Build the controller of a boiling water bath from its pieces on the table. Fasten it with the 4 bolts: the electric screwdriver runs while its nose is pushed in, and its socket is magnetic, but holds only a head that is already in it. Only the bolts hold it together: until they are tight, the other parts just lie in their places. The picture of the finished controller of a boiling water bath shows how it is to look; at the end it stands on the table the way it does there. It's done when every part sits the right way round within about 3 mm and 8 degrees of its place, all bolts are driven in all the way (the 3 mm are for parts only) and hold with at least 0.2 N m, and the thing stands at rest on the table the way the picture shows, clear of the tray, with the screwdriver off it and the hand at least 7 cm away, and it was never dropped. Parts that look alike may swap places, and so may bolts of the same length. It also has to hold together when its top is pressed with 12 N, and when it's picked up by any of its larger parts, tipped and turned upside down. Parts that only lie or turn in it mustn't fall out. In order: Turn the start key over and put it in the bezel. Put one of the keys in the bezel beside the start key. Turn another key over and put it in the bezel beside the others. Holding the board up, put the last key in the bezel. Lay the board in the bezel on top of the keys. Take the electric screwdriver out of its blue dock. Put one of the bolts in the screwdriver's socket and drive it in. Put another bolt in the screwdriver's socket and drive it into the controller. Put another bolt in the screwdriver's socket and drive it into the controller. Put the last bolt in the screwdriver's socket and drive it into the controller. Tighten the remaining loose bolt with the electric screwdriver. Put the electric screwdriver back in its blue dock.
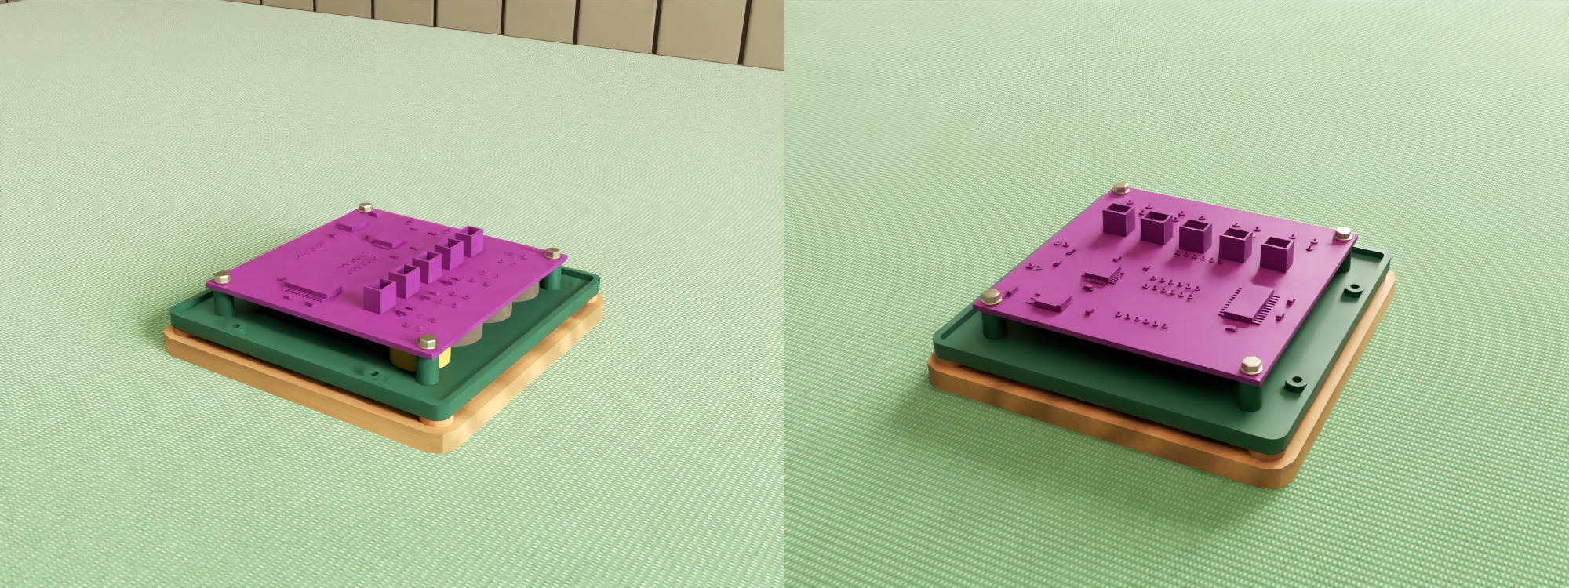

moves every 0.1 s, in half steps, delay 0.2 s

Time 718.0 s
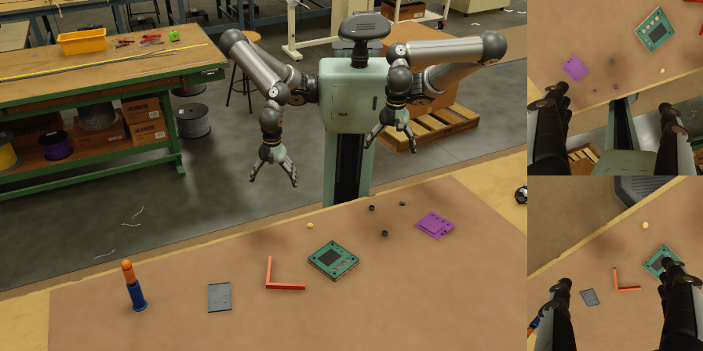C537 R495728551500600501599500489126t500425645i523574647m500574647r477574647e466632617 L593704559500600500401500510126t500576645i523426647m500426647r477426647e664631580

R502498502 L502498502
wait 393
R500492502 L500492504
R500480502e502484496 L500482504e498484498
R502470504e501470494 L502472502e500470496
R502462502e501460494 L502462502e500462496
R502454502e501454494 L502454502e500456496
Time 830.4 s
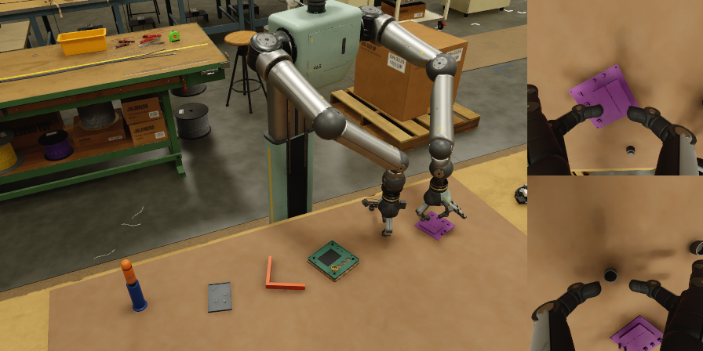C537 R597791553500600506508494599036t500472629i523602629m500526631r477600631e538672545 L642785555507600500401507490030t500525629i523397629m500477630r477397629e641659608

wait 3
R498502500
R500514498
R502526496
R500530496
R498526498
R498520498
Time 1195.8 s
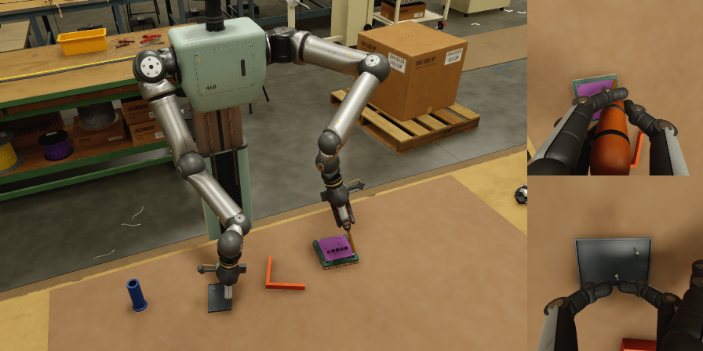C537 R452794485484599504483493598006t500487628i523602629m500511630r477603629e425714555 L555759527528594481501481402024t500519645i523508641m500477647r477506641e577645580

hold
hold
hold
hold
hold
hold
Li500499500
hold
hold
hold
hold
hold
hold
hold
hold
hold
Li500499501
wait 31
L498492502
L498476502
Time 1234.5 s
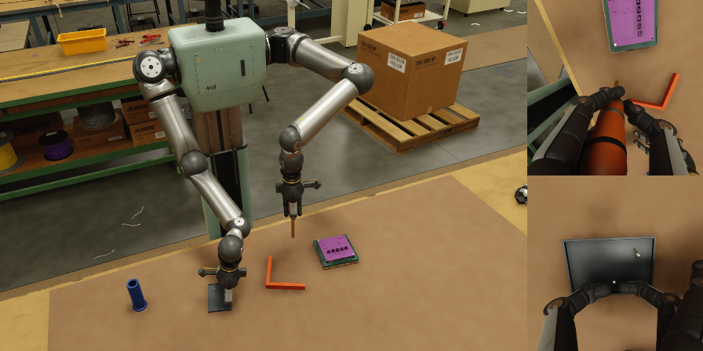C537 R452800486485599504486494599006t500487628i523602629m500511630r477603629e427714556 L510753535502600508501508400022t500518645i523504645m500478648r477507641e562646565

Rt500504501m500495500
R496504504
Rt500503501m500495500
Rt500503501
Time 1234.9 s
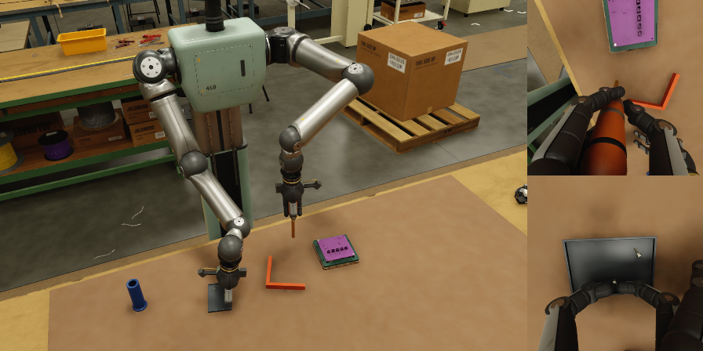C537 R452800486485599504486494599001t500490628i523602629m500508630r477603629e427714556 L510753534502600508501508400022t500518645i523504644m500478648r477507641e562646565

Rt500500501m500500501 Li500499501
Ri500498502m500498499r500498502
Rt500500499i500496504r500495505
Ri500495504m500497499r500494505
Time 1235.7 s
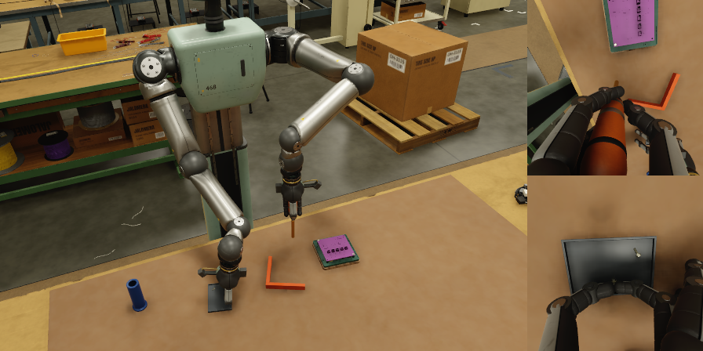C537 R452800486485599504486494599000t500491628i523597634m500506630r477595636e427714556 L510753535502600508501508400022t500518645i523504645m500478648r477507641e562646565

R498480502r500496503
R498474502r500493504
R498472500i500496503m500489493r500493504
R498480502t500506496i500495503r500495503
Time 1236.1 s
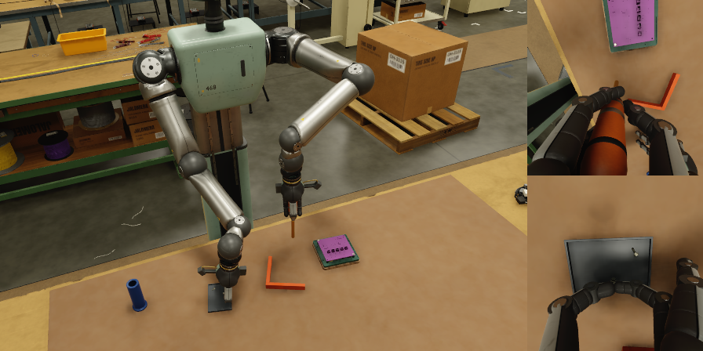C537 R452797486485599504486494599000t500491628i523589639m500505630r477592638e426715556 L510753534502600508501508400022t500518645i523504645m500478648r477507641e562646565

R498490502i500497502r500494503
R498496502i500499500r500494503
Ri500499500
Rr500495502 Li500500499
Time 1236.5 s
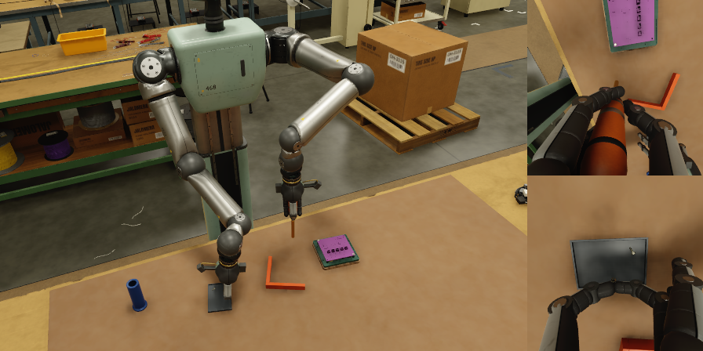C537 R452794486485599504486493599000t500491628i523585642m500505630r477584642e424715556 L510753534502600508501508400022t500518645i523504645m500478648r477507641e562646565

Ri500496502
Ri500496502
Ri500496502
Ri500497501
Ri500497501 Li500499501
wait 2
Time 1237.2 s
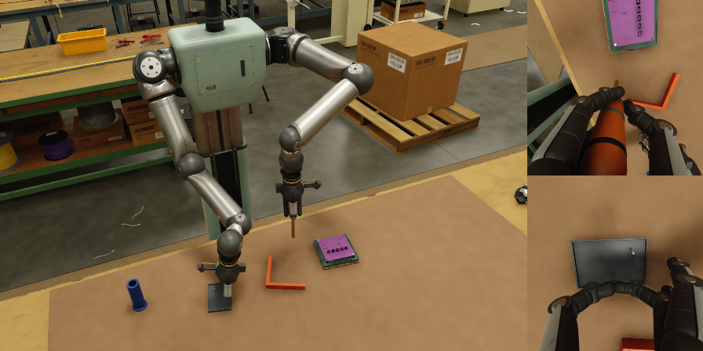C537 R452794486485599504486493599000t500491628i523579645m500505630r477578645e424715556 L510753534502600508501508400022t500518645i523503644m500478648r477507641e562646565

Li500501500
Ri500499500
hold
hold
hold
Rm500489494
hold
hold
Rt500507495
Rm500490493
hold
hold
hold
hold
hold
hold
hold
hold
hold
hold
hold
hold
hold
hold
hold
Rm500490494
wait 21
R500490502
R500472502
R502452504500496500500
R509438511500486500500
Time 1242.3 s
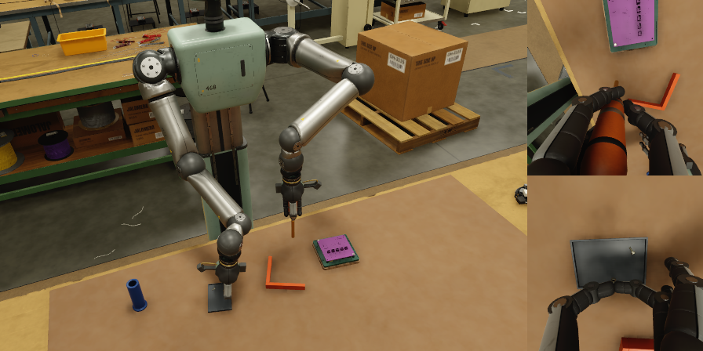C537 R452793486485599504486493599000t500491628i523577645m500505630r477578645e424715555 L510753534502600508501508400022t500518645i523504645m500478648r477507641e562646565

R514442517500466500500
R512458519500438500500
R512474519502416500500
R514482521502410500500
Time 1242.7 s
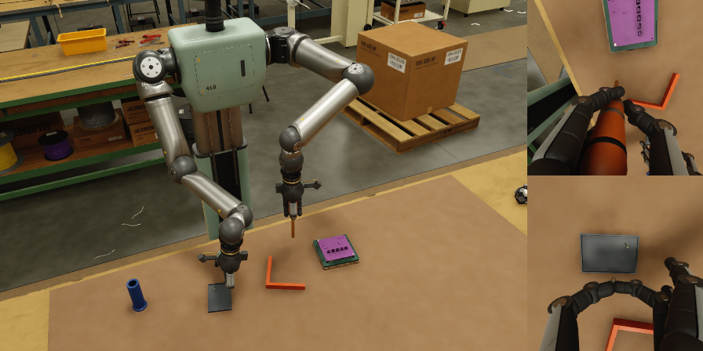C537 R454782488484599502473494596000t500491628i523577645m500505630r477578645e416716552 L510753534502600508501508400022t500518645i523504645m500478648r477507641e562646565

R516484522500410500500 L498490502
R519486524500410500500 L498474502
R523486524500410498500 L494456497500502500500
R525486525500410498500 L483440488500504500500e485452488
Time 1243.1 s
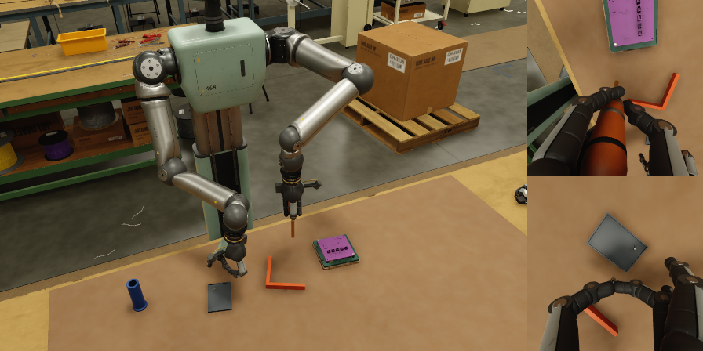C537 R458778492486599492420493560000t500491628i523577645m500505630r477578645e407719556 L510752535502600508501508400022t500518645i523504645m500478648r477507641e562646565

R523486528492414499500e475518547 L468438479500512500500e467440475
R521488528475418497500 L450448469498524500500
R517492528461422488500 L436462465500532500500
R517488526449432477500 L427468456500534500500
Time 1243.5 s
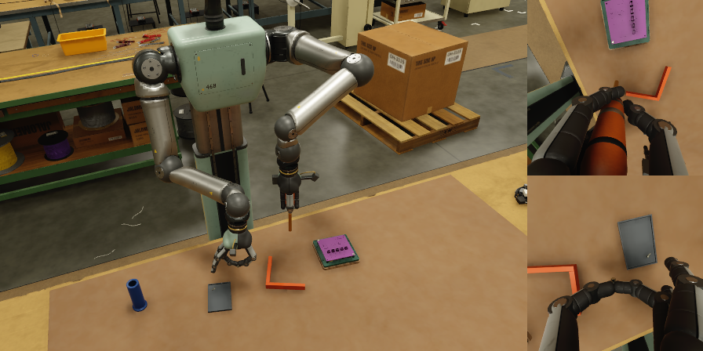C537 R464775496494598483400494496000t500491628i523577645m500505630r477578645e402723565 L507741532502600508496508400022t500518645i523504645m500478648r477507641e559636562

R515490527442440468500e442514655 L423474454498534500500e415472459
R511490523441448460500m500491495 L425476456498532500500e410460463
R508492521445456454500e431484610 L433476457498530500500
R508496521448464449500 L435476457498530500500t500483493i500506496
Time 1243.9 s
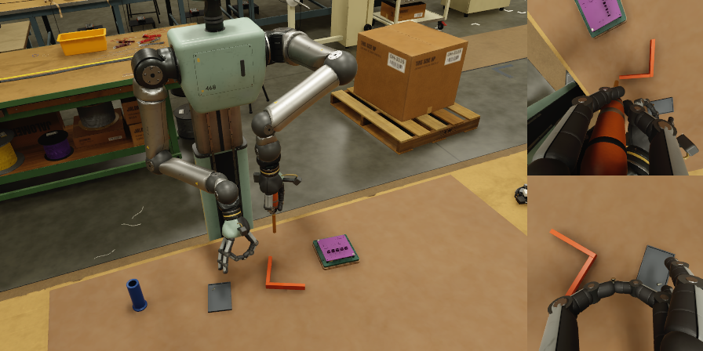C537 R469773501524585453415495447000t500491628i523577645m500505630r477578645e388727589 L492735522503600507472507404022t500518645i523504645m500478648r477507641e544630554

R510500517452468445500 L439480460500528500500i500505496
R510500515456470442500 L446486466500524502500m500530487
R507502513462476444500 L459498476498520502500t500482493i500499501
R505502512471484455500 L479510488498512500500i500497502
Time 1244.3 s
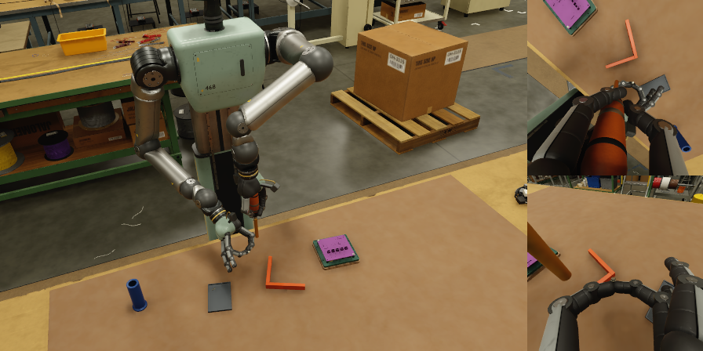C537 R472770505565547440433496426000t500492628i523577645m500504630r477578645e373724605 L477730513505600505451507413022t500518645i523508642m500478648r477507641e527626549

R503502508481492470500 L494518499
R503500506490498483500 L500512502
hold
hold
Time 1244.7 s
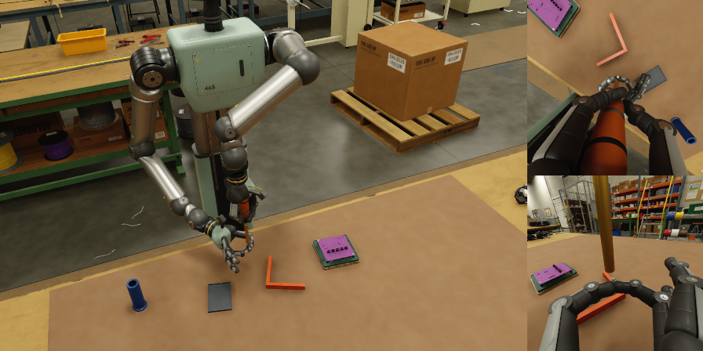C537 R473770507582509443443499418000t500492628i523577645m500504630r477578645e371724600 L471732509505600505443507418022t500518645i523506643m500478648r477507641e520627547

hold
L500498504
Li500499501
hold
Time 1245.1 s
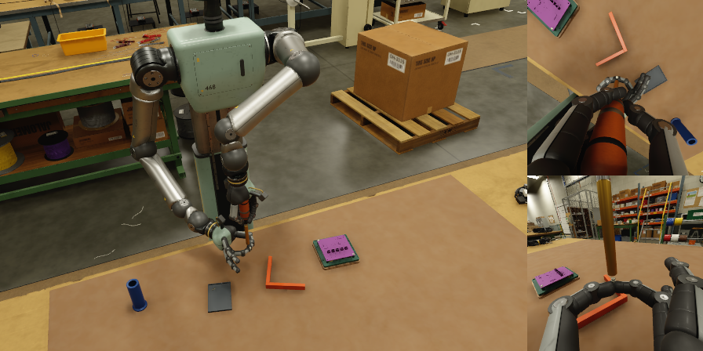C537 R473770508582506443443500418000t500492628i523577645m500504630r477578645e372724600 L471733509505600504443506418022t500518645i523506643m500478648r477507641e519628547

hold
Rt500507494 Li500499500
hold
hold
Rt500505496i500501500m500494497r500501500 Li500499501
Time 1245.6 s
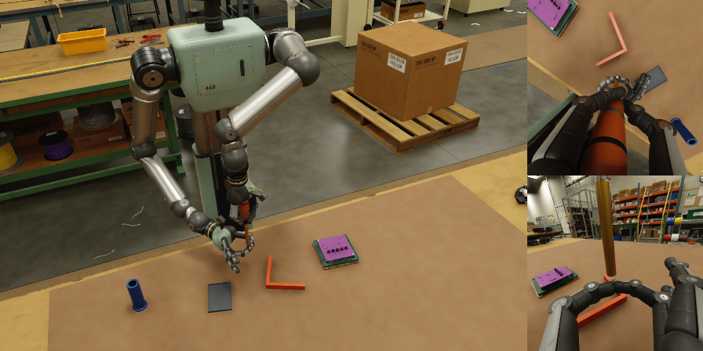C537 R473770508582506443443500418000t500492628i523577645m500504630r477578645e372724600 L471733509505600504443506418022t500518645i523505643m500478648r477507641e519628547

Rt500503497i500505498m500498499r500504498
Ri500509496r500508496 Li500499501
Ri500510495r500509495
Ri500508495r500508495
Ri500506497r500506497
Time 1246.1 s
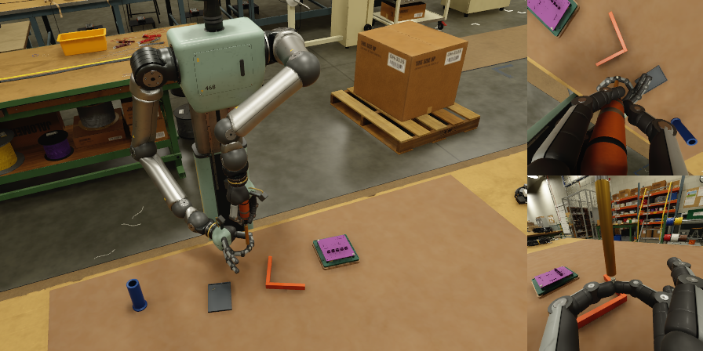C537 R473770508582506443443500418000t500492628i523580644m500504630r477580644e372724600 L471733509505600504443506418022t500518645i523504644m500478648r477507641e519628547

Ri500504498r500504498
Ri500502499
Ri500502498r500501499
Li500499501m500529487
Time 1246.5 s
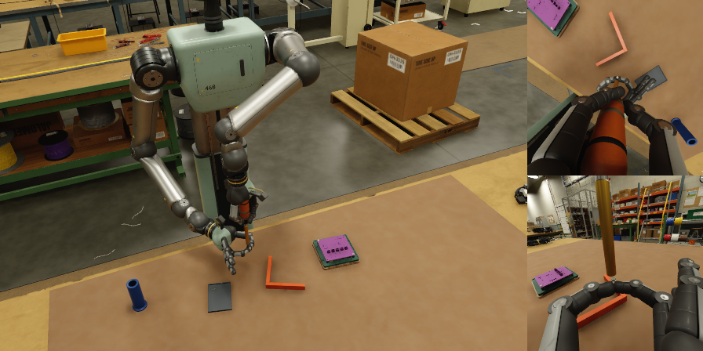C537 R473770508582506443443500418000t500492628i523591638m500505630r477590638e372724600 L471733509505600504443506418022t500518645i523504644m500478648r477507641e519628547

Ri500501499
Li500499500
Ri500499501
L504498502
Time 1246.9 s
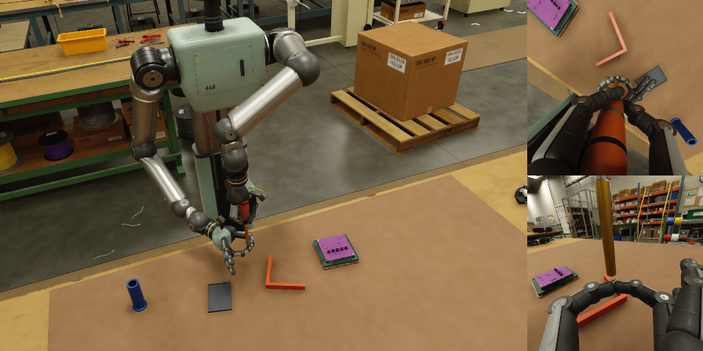C537 R473770508582506443443500418000t500492628i523593637m500505630r477591637e372724600 L471733509505600504443506418022t500518645i523504645m500478648r477507641e519628547

L508502497
L510504495
L508506497
L506504499i500499501
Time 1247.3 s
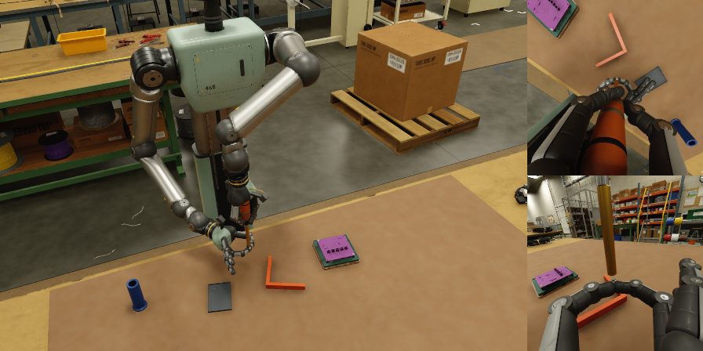C537 R473770508582506443443500418000t500492628i523592637m500505630r477592637e372724600 L472734508505600504443506418022t500518645i523503644m500478648r477507641e520628547

R500498502498500500500 L502504502
hold
L502500502
L502498502
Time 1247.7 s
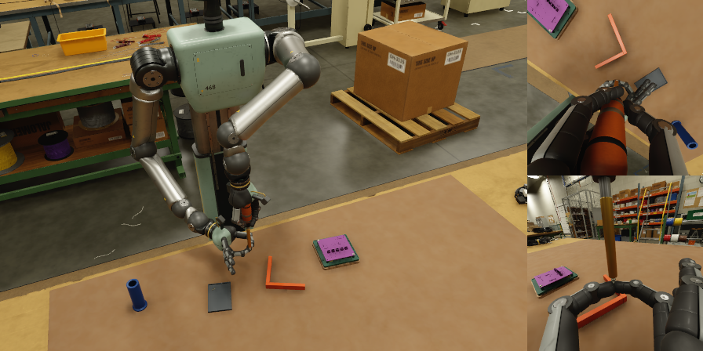C537 R473770507582506443443499418000t500492628i523592638m500505630r477592637e372724600 L473736507505600505443507418022t500518645i523503645m500478648r477507641e520629547

hold
L500498504
hold
hold
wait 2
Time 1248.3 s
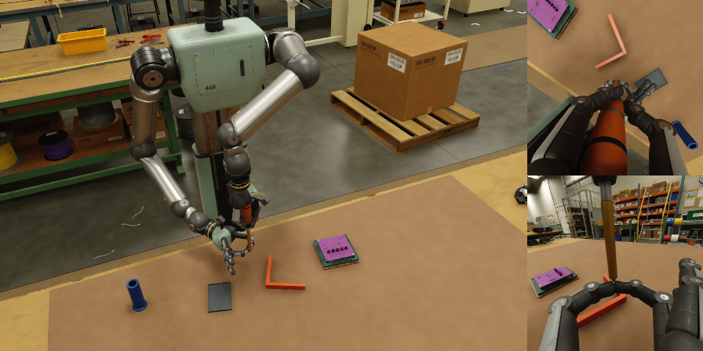C537 R473770507582506443443499418000t500492628i523592638m500505630r477592637e372724600 L473736507505600504443506418022t500518645i523503645m500478648r477507641e519630547

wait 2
L502498502
hold
L502498504
L503498506t500482492
L501498506
L499498506
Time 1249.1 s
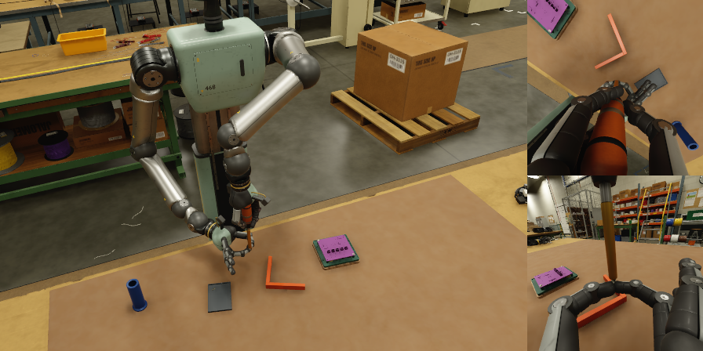C537 R473770507582506443443499418000t500492628i523592638m500505630r477592637e372724600 L473736507505600504443506418022t500518645i523503645m500478648r477507641e520630547

L496498504
L498498500
L500498498t500483493i500507495
L502498498m500530487
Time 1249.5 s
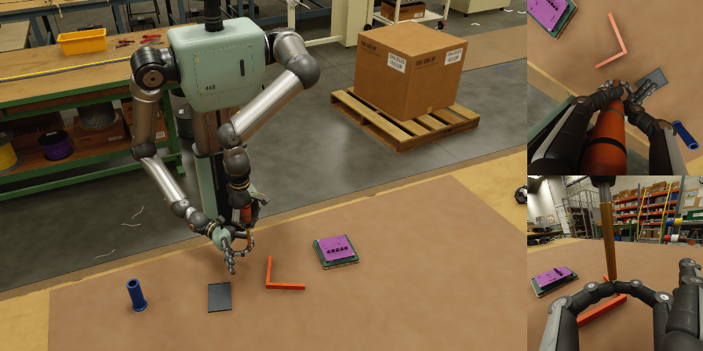C537 R473770507582506443443499418000t500492628i523592638m500505630r477592637e372724600 L472737508505600504443506418022t500518645i523503645m500478648r477507641e519630547

L504498500i500505497
L506498503i500498501
L507498505t500482493
L505496508i500497502
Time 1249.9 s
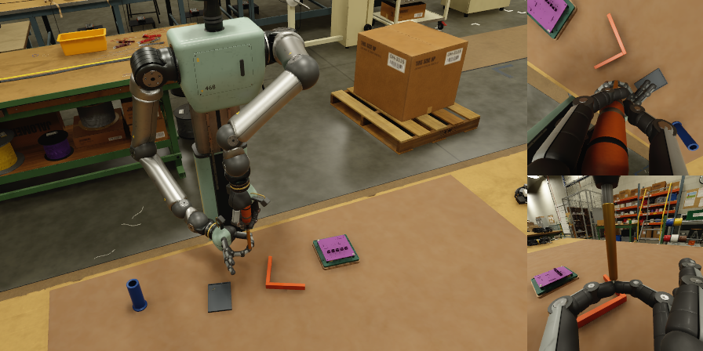C537 R473770507582506443443499418000t500492628i523592638m500505630r477592637e372724600 L473737507505600505443507418022t500518645i523508641m500478648r477507641e519630547

L501496508
L499498506500496500500
L498498502500482500500
L500498500500468500500
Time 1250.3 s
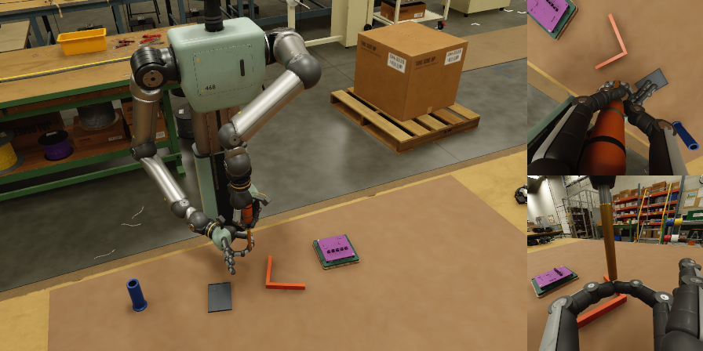C537 R473770507582506443443499418000t500492628i523592638m500505630r477592637e372724600 L473737508505600504443506418022t500518645i523506643m500478648r477507641e520630547

L502498502500464500500
L502498502500462500500
L504498502500460500500i500499501
L504498504500460500500i500498501
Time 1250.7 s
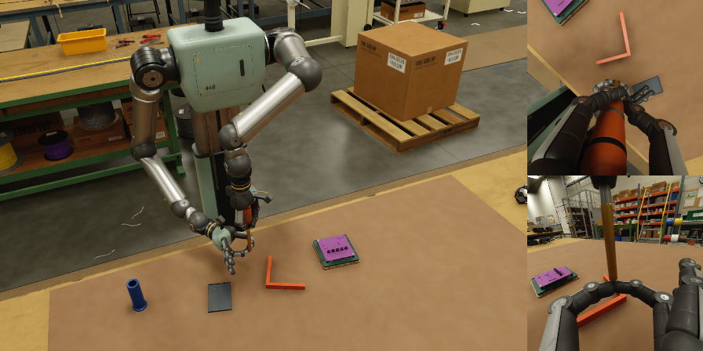C537 R473770507582506443443499418000t500492628i523592638m500505630r477592637e372724600 L473737507504600505463506407022t500518645i523505643m500478648r477507641e521632547

L502496504500462500500
L502498504500462500500
L502498504500462500500
L502498504500468500500
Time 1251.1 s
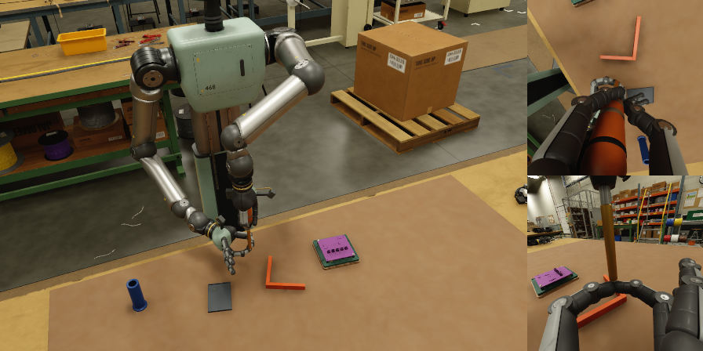C537 R473770507582506443443499418000t500491628i523592638m500505630r477592637e372724600 L473737507502600506492507401022t500518645i523504644m500478648r477507641e523635547

L500498502498492500500
L500498502500512500500
Rt500504497i500499500m500497499r500499501 L500496504500498500500
Rt500503498m500498500 L502496504500474500500
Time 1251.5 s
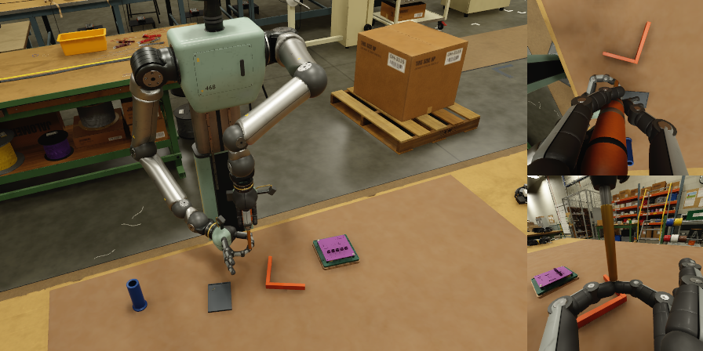C537 R473770507582506443443499418000t500491628i523592638m500505630r477592637e372724600 L473737507501600506507506400022t500518645i523504644m500478648r477507641e525637547

L502498504500462500500
L502500504500460500500i500499501
Rt500504497m500496499 L502498504500462500500
Rt500503499i500499501m500493496r500499501 L502498504500462500500t500483493i500505496m500529487
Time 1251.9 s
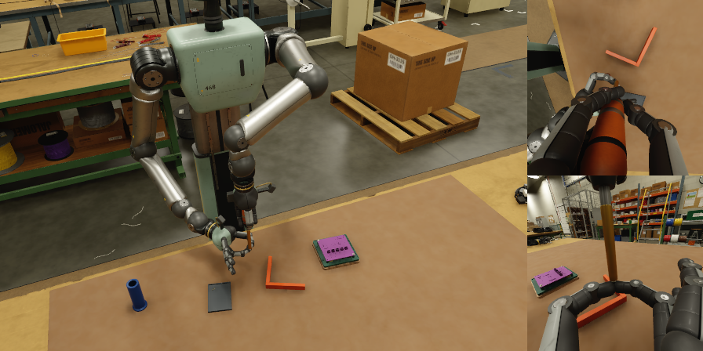C537 R473770507582506443443499418000t500492628i523591638m500505631r477591638e372724600 L474737507500600507526506404022t500518645i523504644m500478648r477507641e525638547

Ri500498502m500492495r500498501 L502498504500462500500i500506496
Rt500504498i500496503m500492495r500497502 L502498504500462500500
Rt500505498i500495503m500492495r500497502 L502498504500462500500t500482493i500502499
Rt500505497m500491494r500496502 L500496504500468500500m500530487
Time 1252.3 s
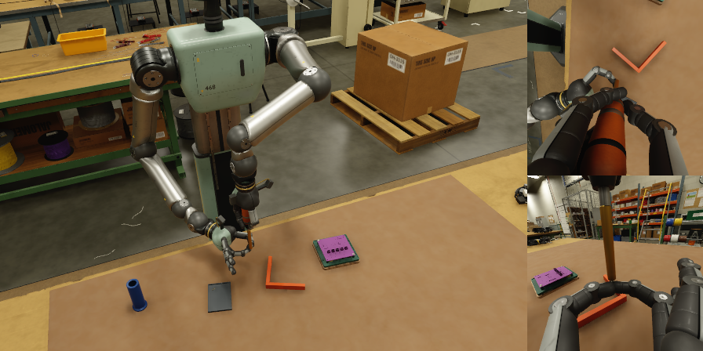C537 R473770507582506443443499418000t500492628i523590638m500503630r477590639e372724600 L474737507498600506549506413022t500518645i523507642m500478648r477507641e528641548

Rt500506497i500496502m500490494r500496502 L500498504500492500500
Ri500496502m500490493r500496502 L500498504498516500500
Rt500507496i500495503m500489492r500495503 L500498502500520500500
Ri500495502r500495503 L500498502500516500500
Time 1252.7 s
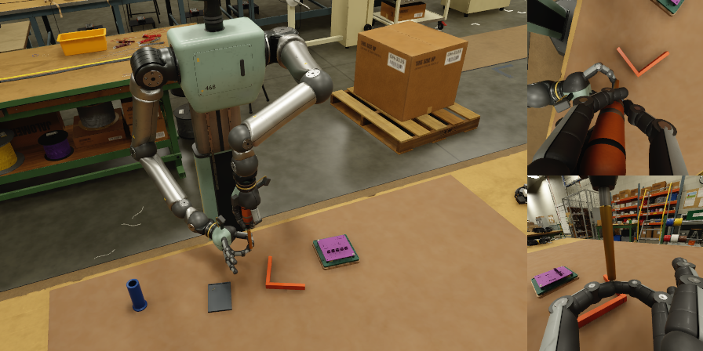C537 R473770507582506443443499418000t500493628i523585642m500503630r477585642e372724600 L474737507497600506563506423022t500518645i523508641m500478648r477507641e529643548

Ri500496502r500496502
Ri500497501 Li500500501
hold
Rr500498500
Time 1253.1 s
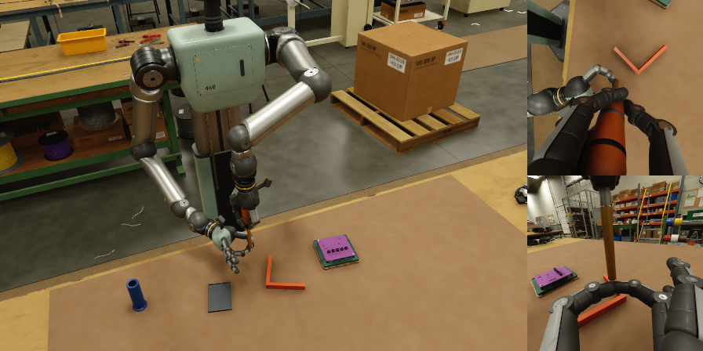C537 R473770507582506443443499418000t500493628i523580644m500503630r477580644e372724600 L474737507498600506556506417022t500518645i523508641m500478648r477507641e528642548

Li500500499e507554505
Rt500506497m500490494 Lr500499500
Rt500504498m500492495 Li500501499
R502496502t500502499i500502499m500496497r500503499
Rt500503499i500504499r500504499
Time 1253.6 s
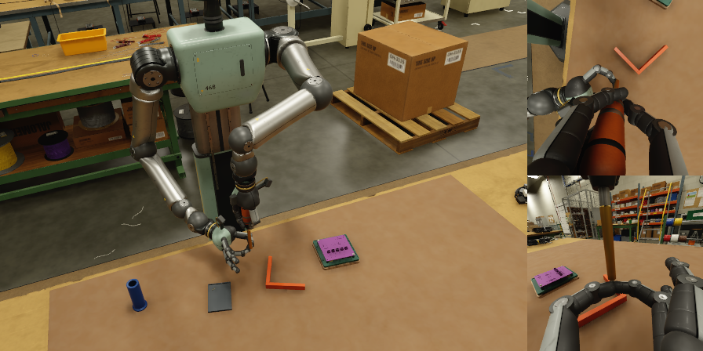C537 R473770507582506443443499418000t500493628i523578645m500503630r477577645e372724600 L474737507498600506556506417022t500518645i523508641m500478648r477506641e529649548

Rt500502499i500505498r500505498 L500496504r500499501
Ri500504498m500496498r500504498
Ri500504498m500497498r500504498
Ri500504497r500505497
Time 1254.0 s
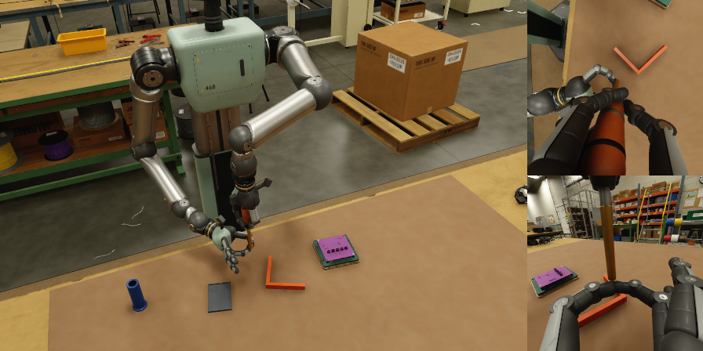C537 R473770507582506443443499418000t500493628i523582643m500503630r477582643e372724600 L474737507498600506556506417022t500518645i523509641m500478648r477506642e529648548

Rt500501499i500505497r500505497
Rt500501500i500504497r500505497 L500496504
Ri500504498r500504498 L500492504i500499500e500488498
Ri500503498m500498499r500503498e497500494 L502488502
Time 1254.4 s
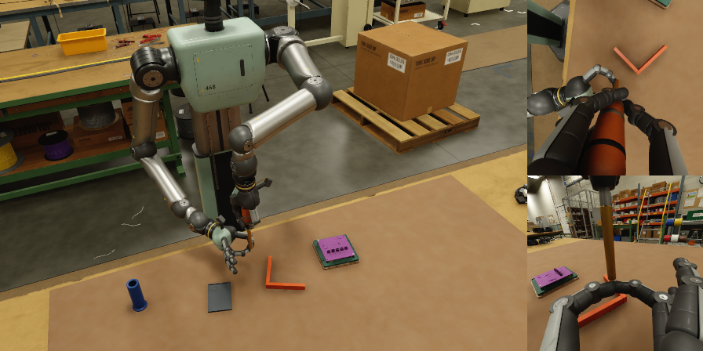C537 R473770507582506443443499418000t500493628i523587640m500504630r477587640e372724600 L474737507498600506556506417022t500518645i523509641m500478648r477506642e529648548

Ri500503499r500502499 L500486502500502502500i500500499m500529487e498478498
R500498502i500502499r500502499e503496494 L500484502500514502500e494470497
L498488504500524500500i500501500e487462495
Ri500504497e500506498 L496486502500532500500i500500501e479454496
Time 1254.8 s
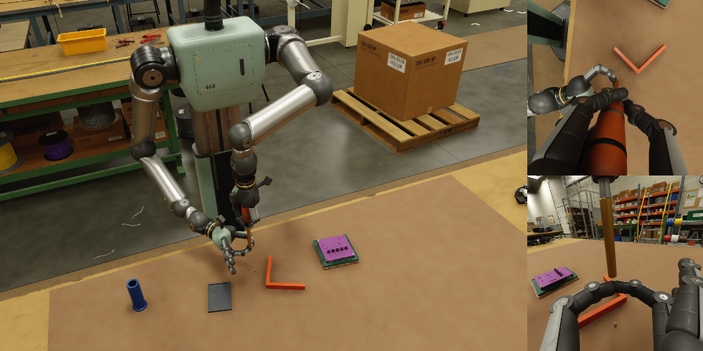C537 R473770507582506443443499418000t500493629i523592638m500504631r477591638e372723599 L474735507497600506554506416022t500518645i523508640m500478648r477506642e529645548

L492486499500536500500m500530487e473448495
Re498510500 L490494501500536500500e472462497
L492490499498532500500
Rr500500499 L496498504500518500500
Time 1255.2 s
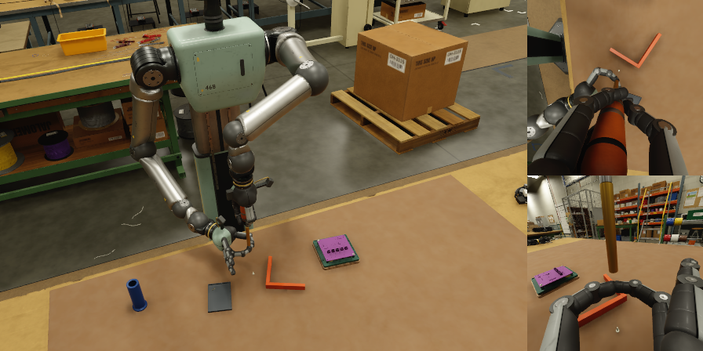C537 R473770507582506443443499418000t500493629i523595636m500504631r477592637e372724599 L472733507499600506532506405022t500518645i523508641m500478648r477506642e526636547

L500496502
Rr500501499
hold
hold
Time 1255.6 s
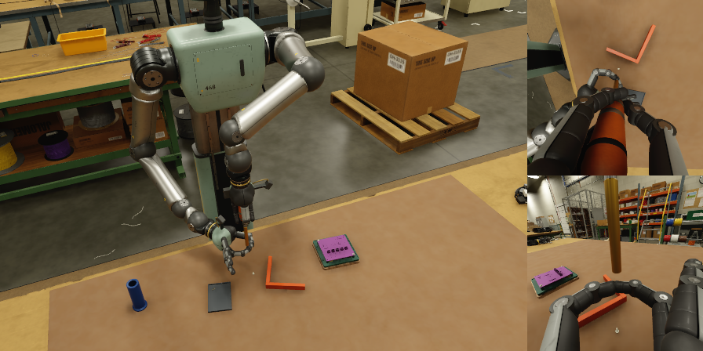C537 R473770507582506443443499418000t500493629i523597634m500504631r477592637e372724600 L471733507500600506521506402022t500518645i523508641m500478648r477506642e523632547

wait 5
Li500499500
hold
hold
Li500501500m500529487
hold
Lr500499501
hold
hold
Lr500500499
Lr500501499
hold
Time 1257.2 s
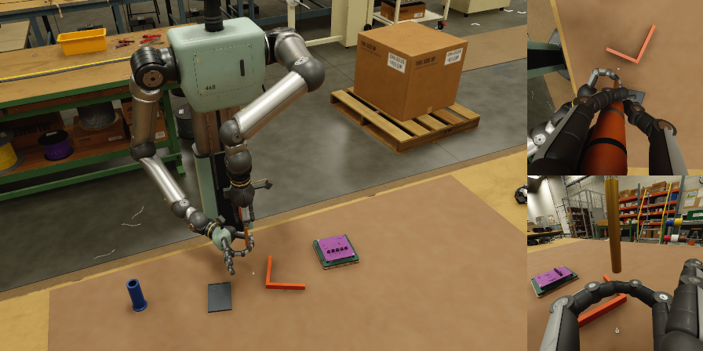C537 R473770507582506443443499418000t500493629i523597634m500504631r477593636e372724600 L471733507500600506521506402022t500518645i523508641m500478648r477505643e523632547

Lr500500501
Li500499500
hold
Lt500483493i500500499
Lr500500499
